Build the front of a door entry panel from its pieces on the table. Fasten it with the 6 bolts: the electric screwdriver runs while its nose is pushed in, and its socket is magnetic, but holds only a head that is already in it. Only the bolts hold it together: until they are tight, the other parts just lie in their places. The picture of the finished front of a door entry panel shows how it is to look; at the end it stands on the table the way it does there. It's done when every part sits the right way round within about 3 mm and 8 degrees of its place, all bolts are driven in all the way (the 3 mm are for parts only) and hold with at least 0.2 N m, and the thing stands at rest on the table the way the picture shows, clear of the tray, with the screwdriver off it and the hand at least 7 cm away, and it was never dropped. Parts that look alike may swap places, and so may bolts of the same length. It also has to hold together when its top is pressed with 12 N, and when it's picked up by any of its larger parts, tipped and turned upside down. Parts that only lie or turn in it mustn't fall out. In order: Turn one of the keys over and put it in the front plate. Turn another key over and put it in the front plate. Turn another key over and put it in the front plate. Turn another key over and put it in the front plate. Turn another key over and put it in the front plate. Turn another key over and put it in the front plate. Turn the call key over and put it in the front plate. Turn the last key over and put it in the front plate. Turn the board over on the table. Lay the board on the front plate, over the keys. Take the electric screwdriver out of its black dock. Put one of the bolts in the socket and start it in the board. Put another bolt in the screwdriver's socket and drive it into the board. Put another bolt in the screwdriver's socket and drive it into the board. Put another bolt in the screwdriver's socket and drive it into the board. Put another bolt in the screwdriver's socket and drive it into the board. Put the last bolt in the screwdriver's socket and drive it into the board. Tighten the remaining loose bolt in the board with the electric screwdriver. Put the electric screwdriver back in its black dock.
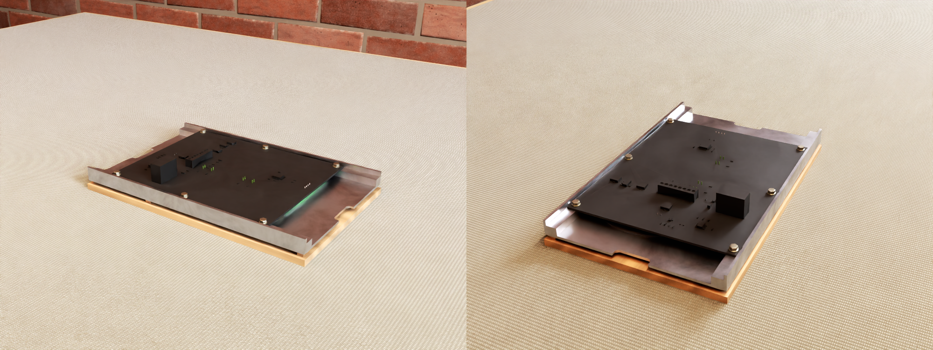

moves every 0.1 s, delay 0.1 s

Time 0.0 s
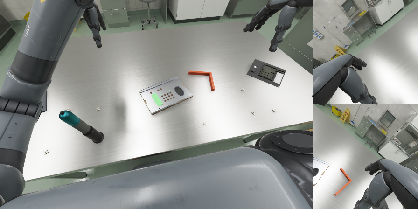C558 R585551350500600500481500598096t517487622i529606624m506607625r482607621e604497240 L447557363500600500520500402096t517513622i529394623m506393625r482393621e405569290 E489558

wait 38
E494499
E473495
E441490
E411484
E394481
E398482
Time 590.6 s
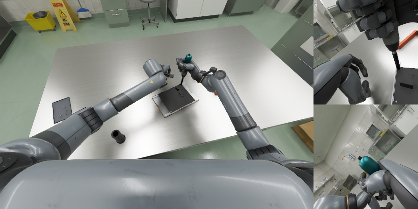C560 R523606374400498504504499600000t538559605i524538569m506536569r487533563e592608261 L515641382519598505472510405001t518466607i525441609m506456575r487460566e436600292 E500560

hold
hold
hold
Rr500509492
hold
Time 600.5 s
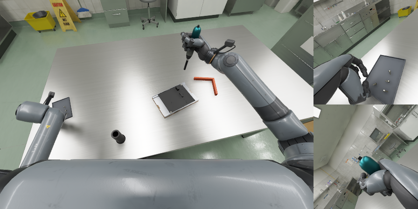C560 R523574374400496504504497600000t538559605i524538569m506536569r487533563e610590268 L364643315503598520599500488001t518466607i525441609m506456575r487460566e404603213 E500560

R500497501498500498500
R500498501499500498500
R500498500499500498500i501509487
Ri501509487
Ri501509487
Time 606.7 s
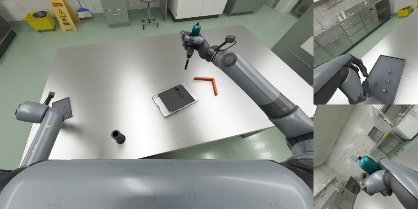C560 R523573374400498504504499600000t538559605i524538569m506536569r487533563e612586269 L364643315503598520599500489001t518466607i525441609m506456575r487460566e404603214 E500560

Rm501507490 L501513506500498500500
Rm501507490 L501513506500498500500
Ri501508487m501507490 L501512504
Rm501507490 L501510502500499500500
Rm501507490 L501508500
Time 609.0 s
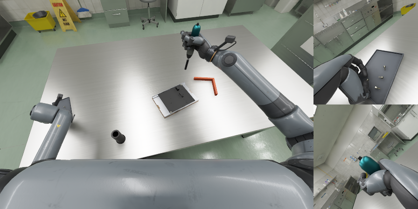C560 R523573374400498504504499600000t538559605i524538569m506536569r487533563e612586269 L365652318502598519600500492001t518466607i525441609m506456575r487460566e405605217 E500560

Rm501507490 L500502500
Rm501507490
Rm501507490
Rm501507490
Rm501507490 Lt499500501
Rm501507490 Lt500499501i500501500
Rm501507490 Lt500498500
Rm501507490 Lt501497499i500503499m500500497r500499498
Rm501507490 Lt501496499r500500497
Rm501507490 Lt500497499i500503499m500500497r500500497
Rm501507490 Lt500497499i500502499m500500497r500500497
Rm501507490 Li500502499m500500497r500500497
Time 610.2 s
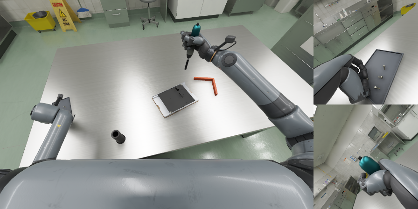C560 R523573374400498504504499600000t538559605i524538569m506536569r487533563e612586269 L365652318502598519600499492000t518462606i525445607m506456571r487460563e405605217 E500560

Rm501507490 Lm500500497r500500497
Rm501507490 Lt499499500i500501500m500500497r500500497
Rm501507490 L499498499t499499500i500501500m500500497r500499498
Rm501507490 L499496499m500500497r500499498
Rm501507490 L499494500t500498500i500502500r500499499
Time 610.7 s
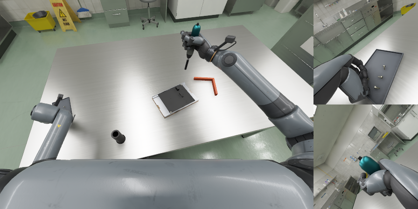C560 R523573374400498504504499600000t538559605i524538569m506536569r487533563e612586269 L364652318502598519600499492000t518460606i525446607m506456566r487459559e405605217 E500560

Rm501507490 L500492500r500499499
Ri501508486m501507490 L500494500
Rm501507490 L500497500i500502499
Rm501507490 Lt500498500
hold
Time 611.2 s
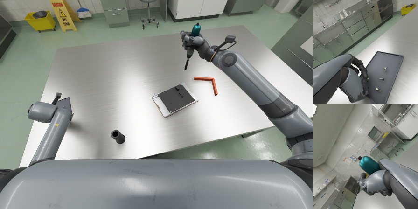C560 R523573374400498504504499600000t538559605i524538569m506536569r487533563e612586269 L364650318502598519600500492000t518459606i525447608m506456565r487458558e405605217 E500560

Lm500500501r500500501
Li500503499
hold
hold
Lt501497499
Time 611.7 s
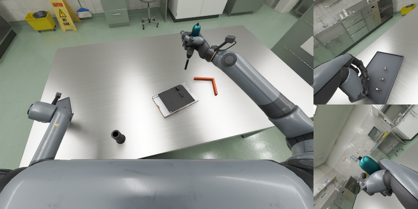C560 R523573374400498504504499600000t538559605i524538569m506536569r487533563e612586269 L364649318502598519600500492000t517459607i524447608m506456566r487458559e405605217 E500560

Li500503498
hold
Ri501509487m501508490
Rm501508490
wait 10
Ri501509487
Ri501509487
Ri501509487
Ri501509487
Ri501509487m501508490
Ri501509487m501508490
Ri501509487m501508490
Ri501509487m501508490
Ri501509487m501508490
Ri501509487m501508490
Ri501509487m501508490
Ri501509487m501508490
Ri501509487m501508490
Ri501509487m501508490
Ri501509487m501508490
Rm501508490
Rm501508490
Rm501508490
Rm501508490
Rm501508490
Rm501508490
R499499499m501508490 L501498500t501498499
R493499497500499499500m501508490 L503492502
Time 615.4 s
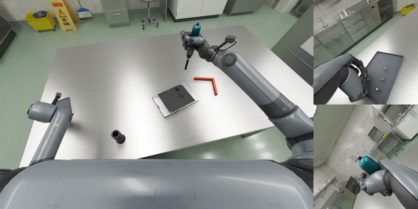C560 R523573374400498504504499600000t538559605i524538569m506536569r487533563e612586269 L365649318502598519600500492000t517459607i524447608m506456566r487458559e405605217 E500560

R486498495499499499500m501508490 L506486504
R482499494499499499500m501508490 L510485505503501498500e498499500
R480498492499498500500i501509488m501508490e496503505 L514488506506502496500
R478498490499498500500m501508490 L517490506509503494500
R476497489500498499500m501508490 L519490507510503493500
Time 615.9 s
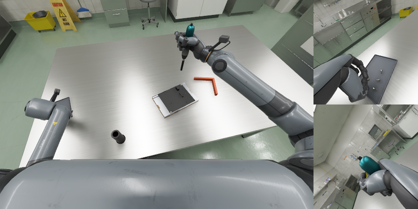C560 R515572371400498501501501600000t538559605i524538569m506536569r487533563e611586271 L370643321506597525599496490000t517459607i524447608m506456566r487458559e406605216 E500560

R474497488500498499500m501508490 L521491508511504492500
R473498489499498500500m501508490 L522492509511505492500
R472498489500497500500m501508490 L522494508511505492500
R472498488500497500500m501508490 L522494507511505492500e509501490
R473498488500497500500m501508490 L522495507510505491500
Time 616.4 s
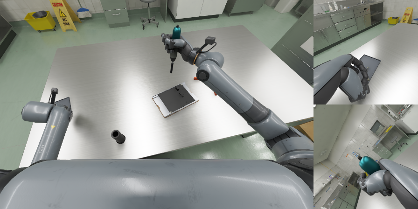C560 R500571365400498497497501600000t538559605i524538569m506537569r487533563e600597272 L382638326522588543597485480000t517459607i524447608m506456566r487458559e412607211 E500560

R474498488500496499500m501508490 L521495507510505491500
R474498489500496499500m501508490 L521495507510505491500
R474498489500496500500m501508490 L522496507509506491500
R473498488500496500500m501508490 L523496507509506491500
R472498487500495499500m501508490 L523495507509505491500e505499495
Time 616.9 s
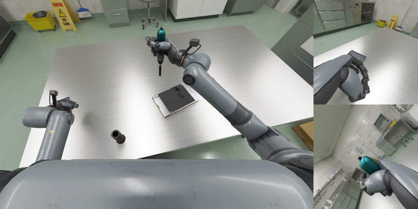C560 R486571358401497490490501599000t538559605i524538569m506537569r487533563e591603275 L395635331540574554591474467000t517459607i524447608m506456566r487458559e416608208 E500560

R473499487500495499500m501508490 L522495507509505490500
R474500488500495499500i501509487m501508490 L522496506508506490500
R474500488500495500500m501508490 L522496505508506490500
R473499488500495500500m501508490 L521495505508506490500
R474499487500494499500m501508490 L521495505508506490500
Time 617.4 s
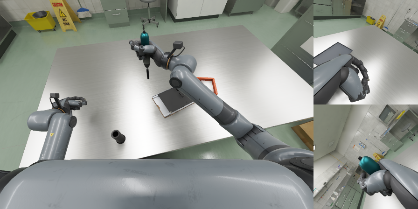C560 R471571351402497480480502598000t538559605i524538569m506537569r487533563e583605279 L408632335558555560581465453000t517459607i524447608m506456566r487458559e418607205 E500560

R474499486500494499500m501508490 L521495506507505490500
R474501487500494499500m501508490 L521495506507505490500
R474500488501493500500m501508490 L521495506507506489500
R474500488501492500500m501508490 L521496504507506489500
R474500487500492499500m501508490 L521496503507505489500
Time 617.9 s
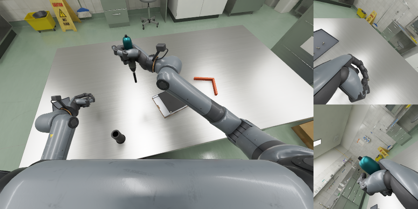C560 R457571344405497468468501595000t538559605i524538569m506537569r487533563e577603285 L420629338573534559568458440000t517459607i524447608m506456566r487458559e417607205 E500560

R475500487500492499500m501508490 L520496503506505489500
R475500488501492499500m501508490 L519495504506505489500
R475500488501491499500m501508490 L519495504506505489500i500504498
R477500488501491500500 L519495504506505489500
R480500490501492500500 L519495503506505489500
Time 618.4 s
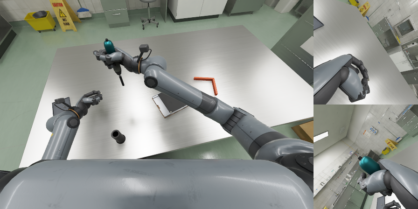C560 R443571336412497453453501588000t538559605i524538569m506537569r487533563e572596295 L431626340583511554553453429000t517459607i524448608m506456566r487458559e414606206 E500560

R482500491501492499500 L518495502506505489500e488496505
R484500492501491499500 L516495502505504489500
R487500494501492499500i501508487e489488512 L515495502504504490500
R490500495501493499500 L513495502504504491500
R493500496501494499500 L511496501504503492500
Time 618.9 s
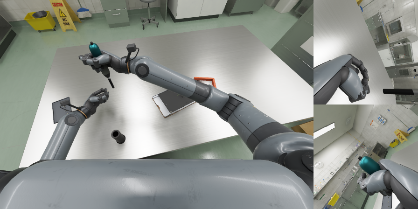C560 R434572331420497440440500580000t538559605i524538569m506537569r487533563e566590301 L440622341587489548537452421000t517459607i524448608m506456566r487458559e411606209 E500560

R494500497501494499500 L508496501503502493500
R496500499501495499500m501508491 L506497501502502495500e503504504
R498500499501496499500m501508491 L505496501501502497500
R499499500501496499500m501508490 L504495500501501498500
Rm501507490
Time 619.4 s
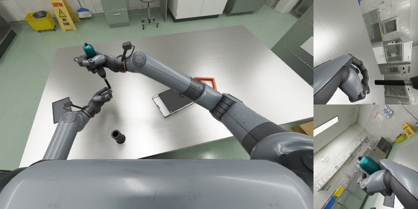C560 R432572330426498433433500574000t538559605i524538569m506537569r487533563e561591301 L444620342587478544529452417000t517459607i524448608m506456566r487458559e413607211 E500560

Rm501507490
Rm501507490
hold
R500500499501500500500m501508490
Rm501508490
Rm501507490
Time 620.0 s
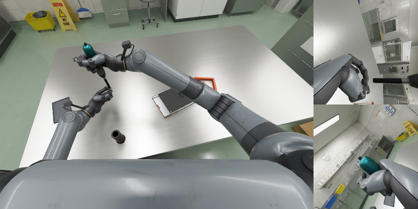C560 R432572330427498432432499573000t538559605i524538569m506537569r487533563e560592301 L444619342587477544529452417000t517459607i524448608m506456566r487458559e413607211 E500560

Rm501507490
Rm501507490
Rm501508490
Rm501508490
Rm501507490
Rm501507490
Rm501507490
Rm501508490
Rm501508490
Rm501507490 L500499500500501499500
Rm501507490 L499496498497503496500
Rm501507490 L499494497495504494500
Rm501508490 L500494498
Rm501508490 L500495499
